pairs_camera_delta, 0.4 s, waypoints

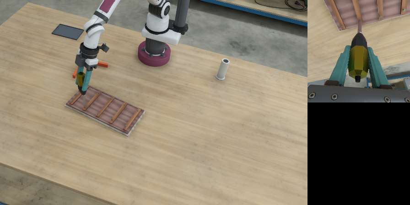R -285 -70 1172, -32 77 56, 67 60 -44, 34. Camera 1781, 9 -66 -75

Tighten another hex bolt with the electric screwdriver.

position x=+2 y=+0 z=-3 rotation rx=+0.7 ry=-0.1 rz=+0.2 grip=-10
